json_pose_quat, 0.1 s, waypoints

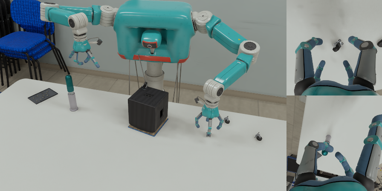R 403 -294 1060, 1 0 -100, 91 -42 1, 11, tips 0 -12 111, 97 0 108, 0 13 111, -96 0 108. L 492 338 821, 0 0 -100, -100 -5 0, 86, tips 0 53 123, 46 0 123, 0 -46 123, -46 0 123. Base. Camera 1586 237 1693, -82 -16 -55, -19 98 -1
{"right": {"position": [0.403, -0.294, 1.060], "rotation": [0.001, 0.842, 0.540, 0.004], "gripper": 0.011, "thumb": [0.000, -0.012, 0.111], "index": [0.097, 0.000, 0.108], "middle": [0.000, 0.013, 0.111], "ring": [-0.096, 0.000, 0.108]}, "left": {"position": [0.492, 0.338, 0.821], "rotation": [0.002, -0.725, 0.689, 0.001], "gripper": 0.086, "thumb": [0.000, 0.053, 0.123], "index": [0.046, 0.000, 0.123], "middle": [0.000, -0.046, 0.123], "ring": [-0.046, 0.000, 0.123]}, "base": [0.000, 0.000, 0.000]}

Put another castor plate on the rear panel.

{"right": {"position": [0.404, -0.293, 1.060], "rotation": [0.001, 0.844, 0.536, 0.004], "index": [0.096, 0.000, 0.108], "ring": [-0.097, 0.000, 0.109]}, "left": {"position": [0.493, 0.342, 0.821], "rotation": [-0.004, -0.725, 0.689, -0.001], "gripper": 0.075, "thumb": [0.000, 0.047, 0.123], "index": [0.038, 0.000, 0.123], "middle": [0.000, -0.039, 0.123], "ring": [-0.038, 0.000, 0.123]}}
